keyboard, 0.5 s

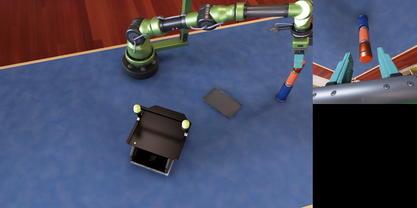R 533 840 792, 27 96 -8, 29 0 96, 52. Camera 1086, 0 82 57, 100 0 0

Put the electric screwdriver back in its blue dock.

esc
